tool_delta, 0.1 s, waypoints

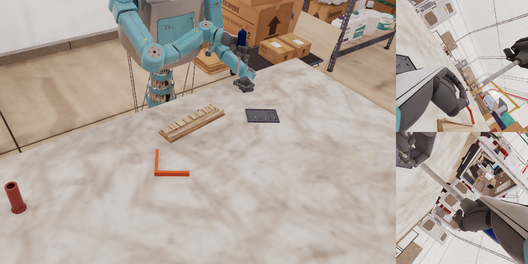R 248 748 1419, 39 5 -92, 92 2 39, 0, tips 37 63 103, 19 34 73, 6 33 72. L 230 933 1461, -77 -24 -60, -62 2 79, 0, tips 18 -40 106, 19 -52 107, 6 -44 69. Base. Camera 1060, 4 64 77, 100 -6 0

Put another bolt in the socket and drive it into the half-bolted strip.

R512503509498501501500t498502499i502513483m500511485 L500501500499500500500t500499499i501502499m500500500 B500500500
